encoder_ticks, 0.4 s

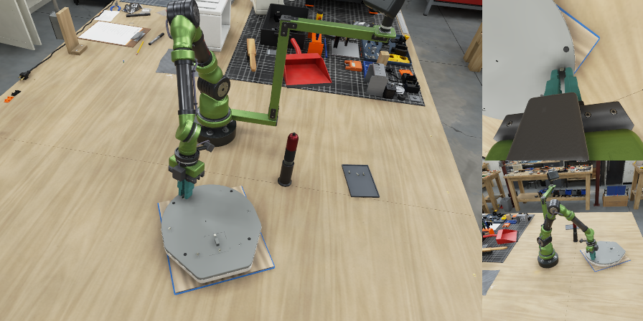R joints 30 21 36 125 -39 38 38, 363 -3 62, 15 -6 -99, -35 -94 0, 12. Camera 1027 251 896, -71 -10 -70, -18 98 5
2389,2282,2452,3467,1604,2486,2476,12

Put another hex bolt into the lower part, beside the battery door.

2401,2268,2520,3430,1633,2550,2326,16
